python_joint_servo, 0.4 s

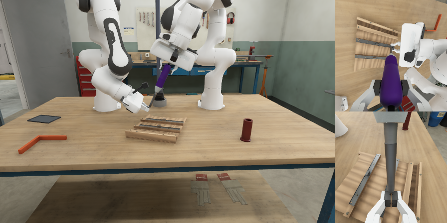R joints 20 13 7 143 98 47 29, 445 -61 886, 0 82 -57, 100 0 0, 2. L joints 16 -12 19 139 37 43 10, 446 36 1070, 0 -42 -91, 0 -91 42, 33. Camera 1343 5 1186, -94 4 -33, 4 100 0
right.servo_j([0.344, 0.229, 0.124, 2.493, 1.704, 0.817, 0.512])
right.gripper.move(0.002)
left.servo_j([0.283, -0.215, 0.332, 2.429, 0.641, 0.755, 0.178])
left.gripper.move(0.033)

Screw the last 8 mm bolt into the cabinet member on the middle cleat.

right.servo_j([0.346, 0.219, 0.126, 2.492, 1.700, 0.819, 0.523])
right.gripper.move(0.003)
left.servo_j([0.285, -0.214, 0.334, 2.434, 0.646, 0.746, 0.176])
left.gripper.move(0.000)
